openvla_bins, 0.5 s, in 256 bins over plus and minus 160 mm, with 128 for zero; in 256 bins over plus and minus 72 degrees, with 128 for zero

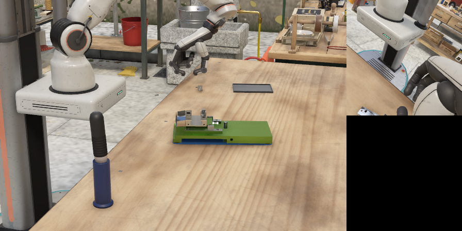R 62 -151 2226, 0 99 14, -100 0 3, 14, tips 24 42 154, 25 91 156, 9 62 105, -14 57 94, -31 55 85. Base. Camera 1415, 0 -94 -34

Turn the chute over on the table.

127 131 131 128 127 128 25 128 128 128 128 128 128 128 128 128 128 128 128 128 128 128 128 128 128
